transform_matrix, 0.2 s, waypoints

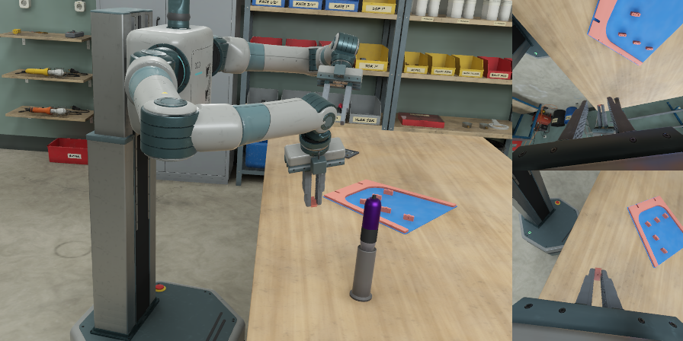R 504 -270 132, 1 41 -91, 91 37 17, 15. L 507 46 261, -1 -68 -73, 100 0 -1, 46. Base. Camera 623 -1531 632, -19 93 -33, 97 22 6
right matrix: -0.406 0.914 0.005 0.504 0.836 0.369 0.407 -0.270 0.370 0.169 -0.913 0.132; gripper: 0.015
left matrix: -0.001 1.000 -0.007 0.507 0.729 -0.004 -0.684 0.046 -0.684 -0.006 -0.729 0.261; gripper: 0.046
base: 0.000 0.000 0.000

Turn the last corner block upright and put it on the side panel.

right matrix: -0.751 0.660 0.011 0.502 0.563 0.632 0.533 -0.201 0.345 0.406 -0.846 0.153; gripper: 0.000
left matrix: 0.002 1.000 -0.004 0.501 0.711 -0.004 -0.703 0.001 -0.703 -0.002 -0.711 0.250
